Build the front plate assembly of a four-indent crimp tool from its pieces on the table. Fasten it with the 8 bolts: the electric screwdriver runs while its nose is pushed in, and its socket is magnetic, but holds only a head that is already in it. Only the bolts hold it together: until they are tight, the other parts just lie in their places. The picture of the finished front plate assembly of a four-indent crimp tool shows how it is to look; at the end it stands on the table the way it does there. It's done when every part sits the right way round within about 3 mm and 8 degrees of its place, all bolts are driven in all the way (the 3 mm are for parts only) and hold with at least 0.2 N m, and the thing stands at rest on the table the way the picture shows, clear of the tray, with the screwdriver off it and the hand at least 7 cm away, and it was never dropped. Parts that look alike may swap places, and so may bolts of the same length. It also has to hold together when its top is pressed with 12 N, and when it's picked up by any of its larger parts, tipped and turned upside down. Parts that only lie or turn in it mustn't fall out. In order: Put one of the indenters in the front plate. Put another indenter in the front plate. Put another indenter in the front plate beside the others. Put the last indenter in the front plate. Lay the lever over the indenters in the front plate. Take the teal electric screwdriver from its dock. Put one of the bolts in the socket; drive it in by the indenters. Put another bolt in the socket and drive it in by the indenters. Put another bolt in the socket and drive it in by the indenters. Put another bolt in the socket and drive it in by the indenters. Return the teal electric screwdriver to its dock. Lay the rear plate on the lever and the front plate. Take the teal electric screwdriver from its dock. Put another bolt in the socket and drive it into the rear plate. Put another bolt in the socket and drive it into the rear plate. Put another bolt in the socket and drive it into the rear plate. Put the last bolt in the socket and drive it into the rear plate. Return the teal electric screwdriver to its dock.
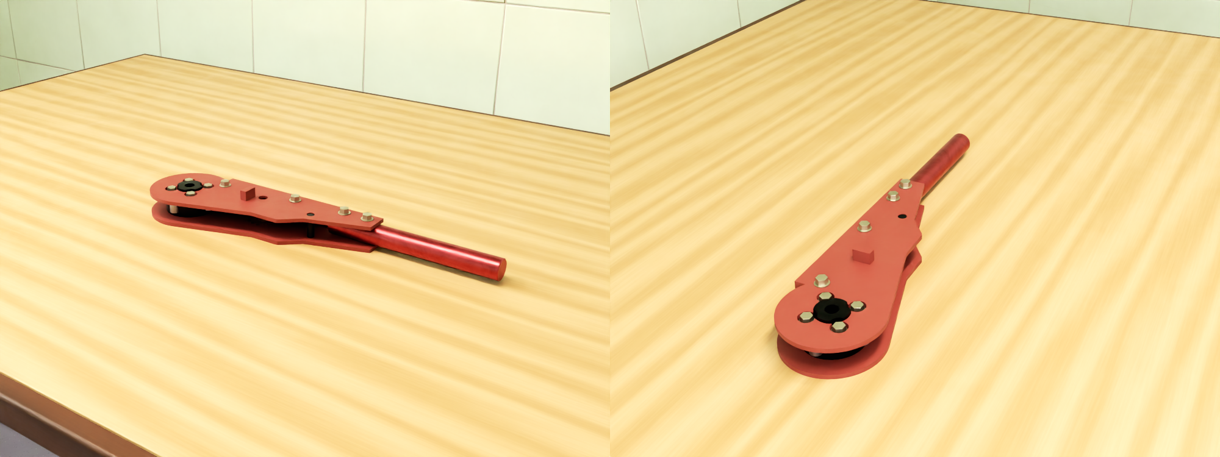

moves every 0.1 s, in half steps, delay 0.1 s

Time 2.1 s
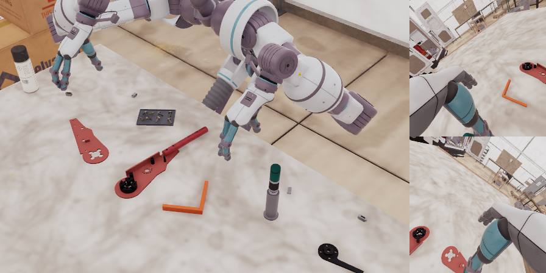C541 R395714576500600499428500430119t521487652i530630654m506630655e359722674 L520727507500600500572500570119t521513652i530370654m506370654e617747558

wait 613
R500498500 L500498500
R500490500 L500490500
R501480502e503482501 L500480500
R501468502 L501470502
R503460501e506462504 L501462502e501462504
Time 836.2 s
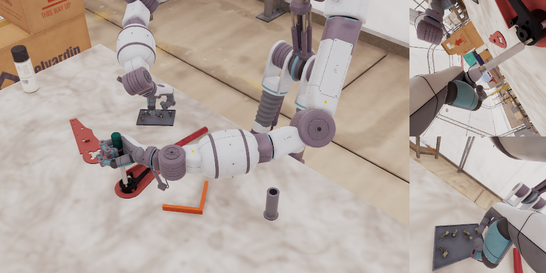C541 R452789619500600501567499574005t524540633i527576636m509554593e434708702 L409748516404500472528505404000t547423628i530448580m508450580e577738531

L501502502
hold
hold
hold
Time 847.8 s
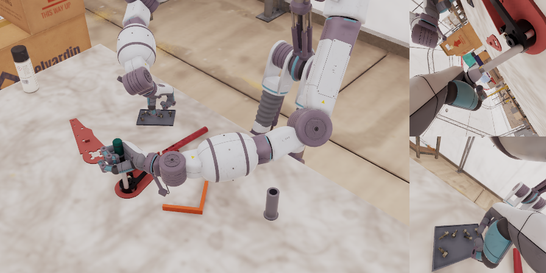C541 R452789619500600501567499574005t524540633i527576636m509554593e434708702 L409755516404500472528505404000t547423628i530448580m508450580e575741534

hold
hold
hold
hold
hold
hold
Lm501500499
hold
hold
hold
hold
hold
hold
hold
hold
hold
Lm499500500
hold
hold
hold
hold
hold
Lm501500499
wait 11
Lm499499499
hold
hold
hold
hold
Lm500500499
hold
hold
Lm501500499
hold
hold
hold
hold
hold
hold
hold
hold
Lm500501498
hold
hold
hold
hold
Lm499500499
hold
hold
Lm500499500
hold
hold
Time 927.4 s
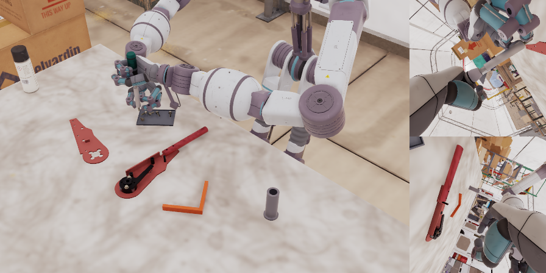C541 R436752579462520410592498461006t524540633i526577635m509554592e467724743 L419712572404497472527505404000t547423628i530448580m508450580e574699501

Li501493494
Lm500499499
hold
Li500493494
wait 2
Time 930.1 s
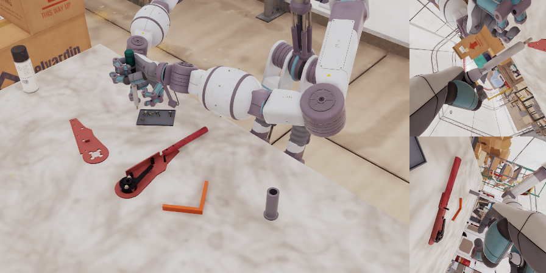C541 R438753588465529411593500464006t524540633i526577635m509554592e462713750 L417708568403497475525506403000t547423628i530448580m508450580e576701501

R493514515527488498500 L479538446500508500500e530622563
R490516519529486498500 L475542435500510500500e523632583
R490522525535486495500 L473554423499512498500e507618587
R491526527539486496500 L473556418502512499500e491582572
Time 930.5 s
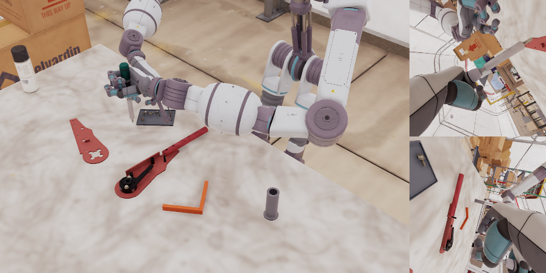C541 R437756591472543414596505471006t524540633i526577635m509554592e454703749 L413714558402498480519504402000t547423628i530448580m508450580e580719512

R487524527540484498500 L473554418502512499500
R488524524539484496500 L471556417500512500500
R490526523539484496500i500499500 L469560418500512500500
R490526523539484496500 L468558422502512499500
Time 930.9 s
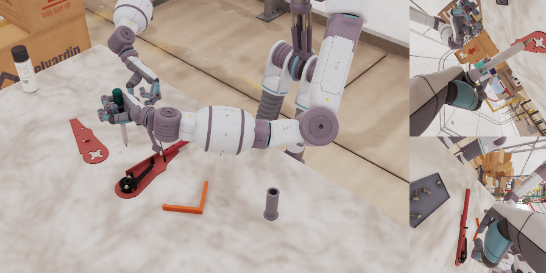C541 R435763598482567428598509485006t524540633i526577635m509554592e445697742 L407728539400497491508505400000t547423628i530448580m508450580e573733526

R489524521540484498500 L471552430501510497500i502493494
R491526521542486497500 L482552451499506498500
R494526519541486495500 L491554478m499500500
R495526521539484496500 L499544496i501493494
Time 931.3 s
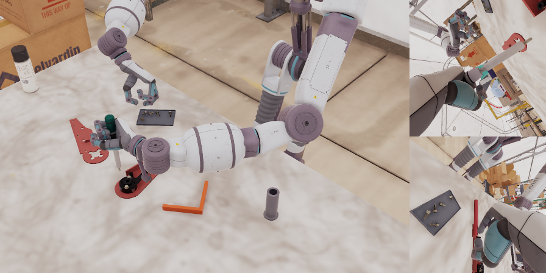C541 R434769603490585448599510498005t524540633i526576635m509554592e440699732 L402740527400496499501505400000t548423628i531448580m508450580e564732530

R495526521540484498500 L501528502
R495528521540484498500 L501514502m500500499
R494530519542484497500
R494530519541484495500
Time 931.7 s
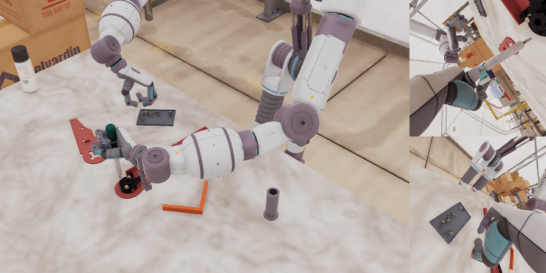C541 R433774609496595468599508510005t524540633i526576635m509554592e438702724 L402745527400496498502505400000t548423628i530448580m507450580e564733531

R494530517539486496500 Li500493494
R496540517533488498500
R499550513527490498500
R500550506517492500500 Lm501499499
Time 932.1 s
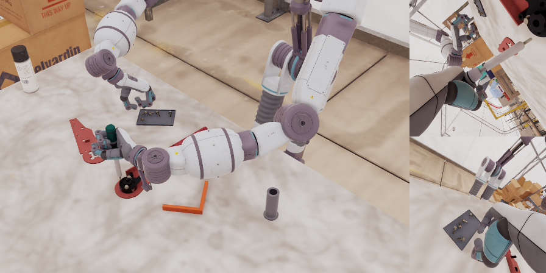C541 R431782614500600495598501521005t524540633i526576635m509554592e435707709 L402745527400497498502505400000t547423628i530448580m507450580e564733531

R502540499
R502522499
R504510500
hold
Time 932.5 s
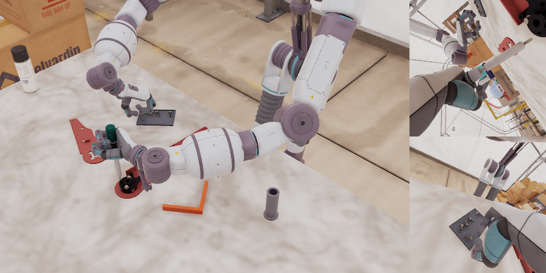C541 R431789615500600500597499524005t524540633i526576635m509554592e436709706 L402745527400497498502505400000t547423628i530448580m508450580e564733531

hold
hold
Li501493494
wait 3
Lm499500500
hold
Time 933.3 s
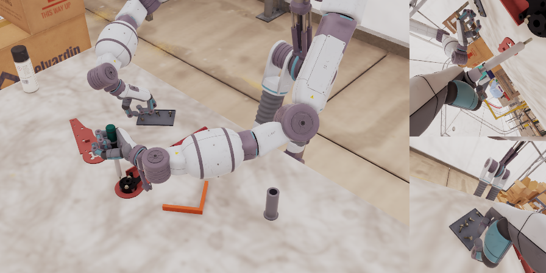C541 R431789615500600500597500524005t524540633i526576635m509554592e436709706 L402745527400497498502505400000t547423628i530448580m507450580e564733531

hold
Lm500500499
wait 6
Lm501500499
Li502493494
hold
hold
Li501493494
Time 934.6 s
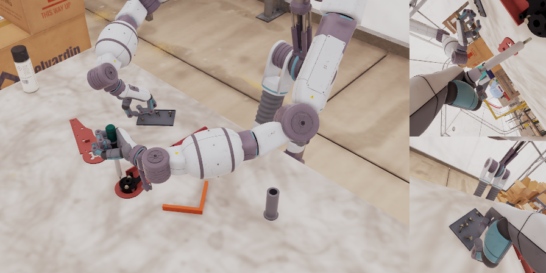C541 R431789615500600500597500524005t524540633i526576635m509554592e436709706 L402745527400497498502505400000t548423628i531448580m508450580e564733531

hold
hold
Li500493494
Lm499499499
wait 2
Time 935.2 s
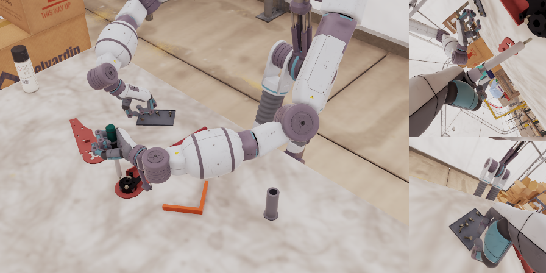C541 R431789615500600500597500524005t524540633i526576635m509554592e436709706 L402745527400497498502505400000t547423628i530448580m508450580e564733531

hold
hold
hold
hold
hold
hold
hold
Lm501500500
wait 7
Lm499500499
hold
hold
Li502493494
hold
Lm500499499
Li501493494
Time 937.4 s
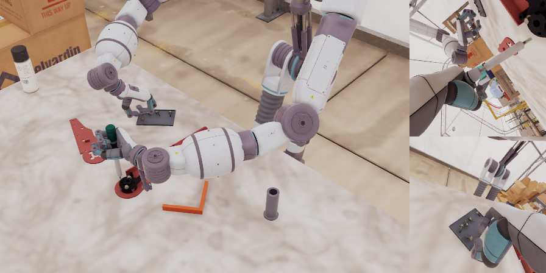C541 R431789615500600500597500524005t524540633i526576635m509554592e436709706 L402745527400497498502505400000t548423628i531448580m507450580e564733531

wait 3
Li500493494m501499499
hold
hold
Lm500500499
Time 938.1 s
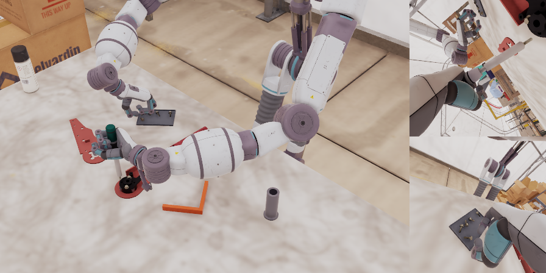C541 R431789615500600500597500524005t524540633i526576635m509554592e436709706 L402745527400497498502505400000t547423628i530448580m507450580e564733531

hold
hold
hold
hold
hold
Li501493494
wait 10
Lm499500499
hold
hold
hold
hold
Lm501500500
hold
Li502493494
hold
hold
Lm500499499
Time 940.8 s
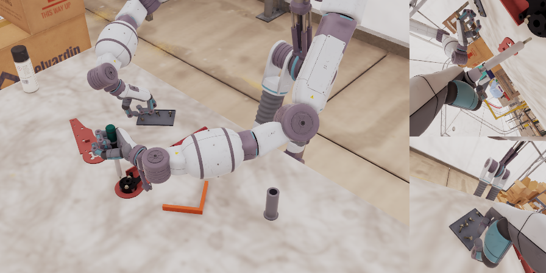C541 R431789615500600500597500524005t524540633i526576635m509554592e436709706 L402745527400497498502505400000t548423628i531448580m508450580e564733531

hold
Li500493494
hold
hold
hold
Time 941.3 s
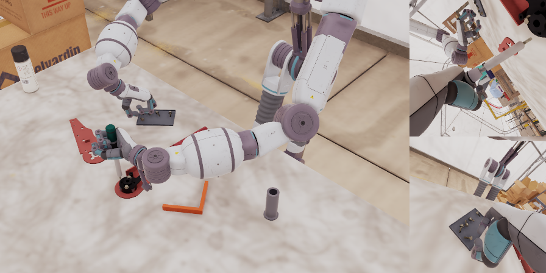C541 R431789615500600500597500524005t524540633i526576635m509554592e436709706 L402745527400497498502505400000t547423628i530448580m508450580e564733531

hold
hold
hold
hold
hold
hold
Lm499500499
hold
hold
hold
hold
Lm501500499
hold
hold
hold
hold
hold
hold
Lm500499499
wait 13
L503502501
L503504501m499500499
R500500500 L503508501
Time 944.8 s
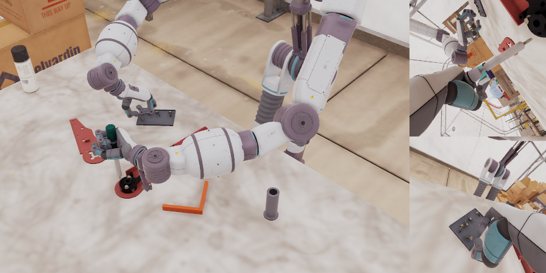C541 R431789615500600500597500524005t524540633i526576635m509554592e436709706 L403745527400497498502505400000t547423628i530448580m508450580e564733531

L500510500
L500512500
L500510500
L502506499m501500500
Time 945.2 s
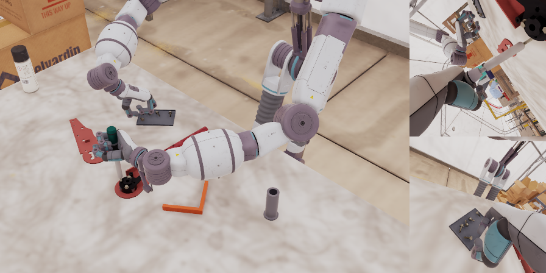C541 R431789615500600500597500524005t524540633i526576635m509554592e436709706 L403747527400497498502505400000t547423628i530448580m507450580e564733532

L502504499
L502502499
L500502500
Lm500500499
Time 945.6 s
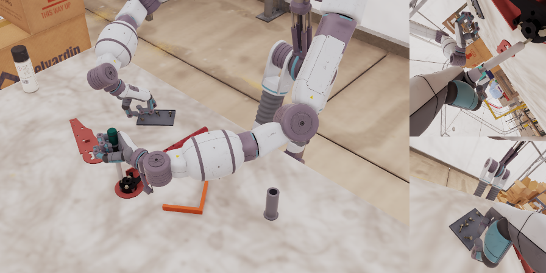C541 R431789615500600500597500524005t524540633i526576635m509554592e436709706 L403749527400497498502505400000t547423628i530448580m508450580e564734532

hold
L500500500
hold
L501500502
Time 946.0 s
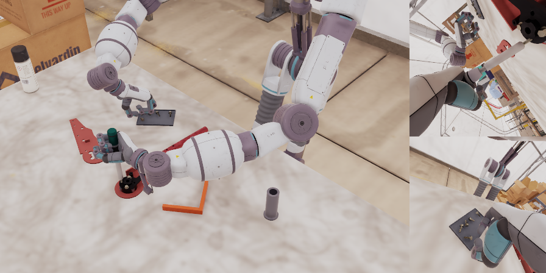C541 R431789615500600500597500524005t524540633i526576635m509554592e436709706 L403749527400497498502505400000t547423628i530448580m508450580e564734532

hold
L500502500i502493493
hold
Lm500499499
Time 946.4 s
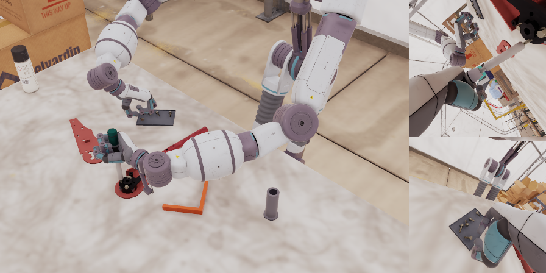C541 R431789615500600500597500524005t524540633i526576635m509554592e436709706 L403749527400497498502505400000t548423628i531448579m508450580e563734533

L502500499501500497500
Li501493494
L500502500
Li500493494
L500502500
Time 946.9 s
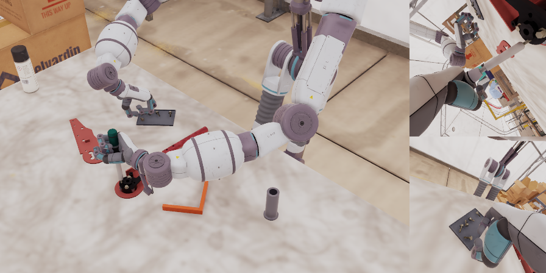C541 R431789615500600500597500524005t524540633i526576635m509554592e436709706 L403750527400497498502505400000t548423628i531448580m508450580e563734533

L500502500
L500504500
L500506500
L500506500
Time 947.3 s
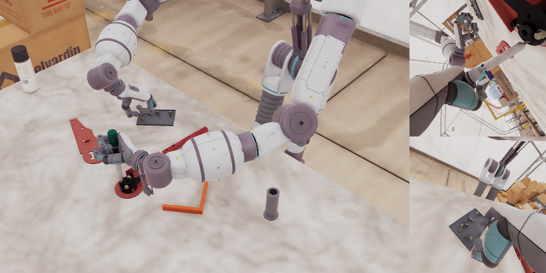C541 R431789615500600500597500524005t524540633i526576635m509554592e436709706 L403751527400497498502505400000t547423628i530448580m508450580e563734533

L501506502
hold
L500502500
L500502500
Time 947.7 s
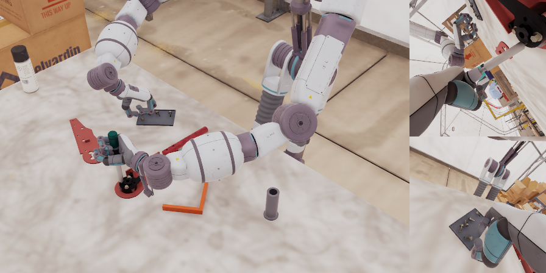C541 R431789615500600500597500524005t524540633i526576635m509554592e436709706 L403752527400497498502505400000t547423628i530448580m508450580e563734533

L500502500
L500502500
R500500500 L500504500
hold
L500500500m500500499
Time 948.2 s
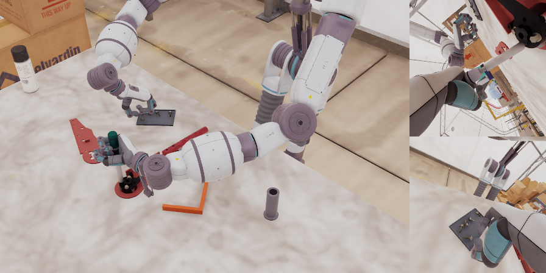C541 R431789615500600500597500524005t524540633i526576635m509554592e436709706 L403752527400498498502505400000t547423628i530448580m508450580e563734533

hold
hold
hold
hold
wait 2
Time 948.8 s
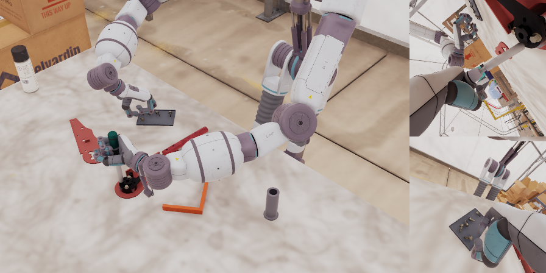C541 R431789615500600500597500524005t524540633i526576635m509554592e436709706 L403752527400498498502505400000t547423628i530448580m508450580e563734533

Li502493494
L502502499
L503504501499500503500
L503508501
L500510500501500502500
L499510498501500502500
L500510500i501493494
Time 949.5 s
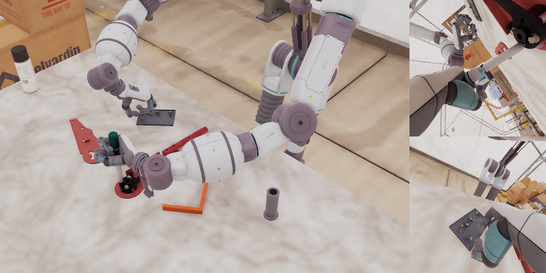C541 R431789615500600500597500524005t524540633i526576635m509554592e436709706 L403753527400497498502505400000t547423628i530448580m508450580e562734534

hold
L500508500
hold
hold
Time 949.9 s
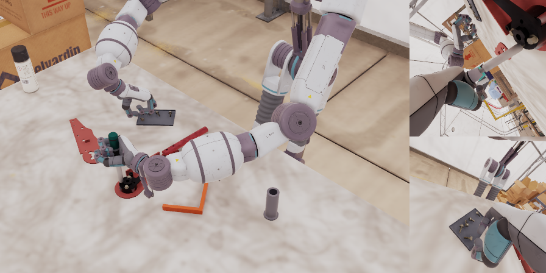C541 R431789615500600500597500524005t524540633i526576635m509554592e436709706 L403753527400497498502505400000t547423628i530448580m508450580e562734534

hold
Li500493494
hold
L503508501
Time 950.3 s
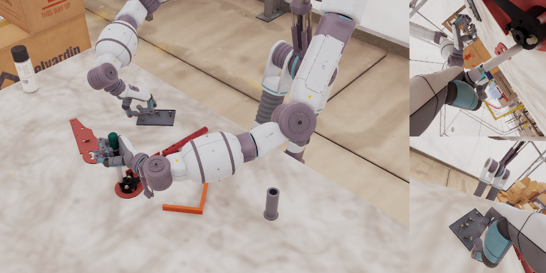C541 R431789615500600500597500524005t524540633i526576635m509554592e436709706 L403753527400497498502505400000t547423628i530448580m508450580e562734534

hold
hold
L500506500
L500508500i502493494
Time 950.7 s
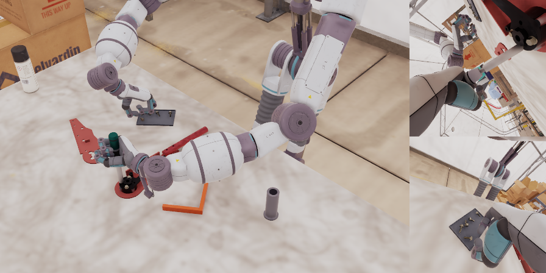C541 R431789615500600500597500524005t524540633i526576635m509554592e436709706 L403754527400497498502505400000t547423628i529448580m508450580e562734534

Lm499500500
hold
hold
L500506500
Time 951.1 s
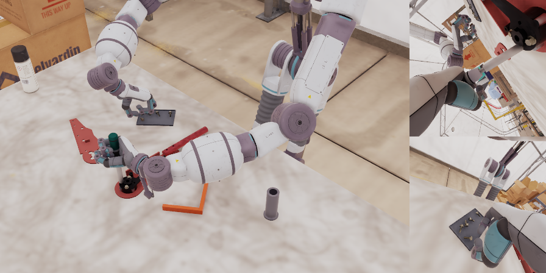C541 R431789615500600500597500524005t524540633i526576635m509554592e436709706 L403754527400497498502505400000t547423628i530448580m507450580e562734534

L500508500m501500500
hold
L502508499
hold
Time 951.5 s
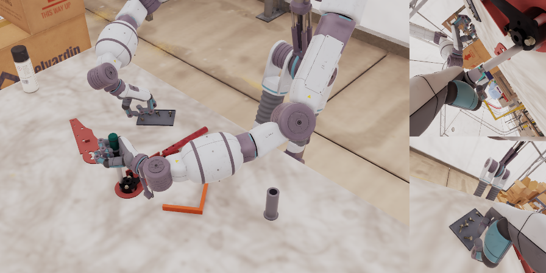C541 R431789615500600500597500524005t524540633i526576635m509554592e436709706 L403754527400497498502505400000t547423628i530448580m508450581e562734534

Lm500500499
hold
hold
L503508501m500499499
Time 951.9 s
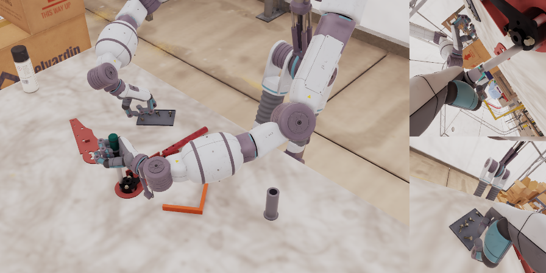C541 R431789615500600500597500524005t524540633i526576635m509554592e436709706 L403754527400497497502505400000t547423628i530448580m508450580e562734534

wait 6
Li500493494
Lm500500499
hold
hold
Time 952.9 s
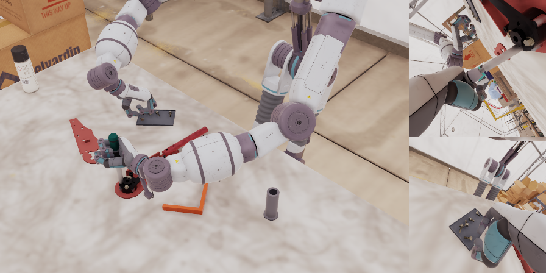C541 R431789615500600500597500524005t524540633i526576635m509554592e436709706 L403755527400497498502505400000t547423628i530448580m508450580e562734534

hold
Li502493493
hold
L502504499
L500502500
L500500500501500502500
L500498500500500500500
Li501493494
